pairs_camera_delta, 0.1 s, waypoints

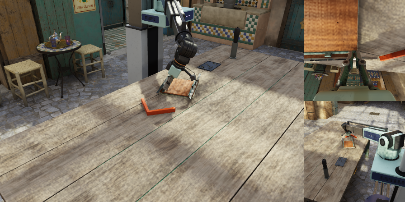R 74 -74 1269, -39 72 57, -33 47 -82, 6. Base. Camera 610, 0 -87 -50

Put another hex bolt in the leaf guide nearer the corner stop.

position x=-1 y=+1 z=+1 grip=-1 | base forward=+0 left=+0 turn_left=+0.0
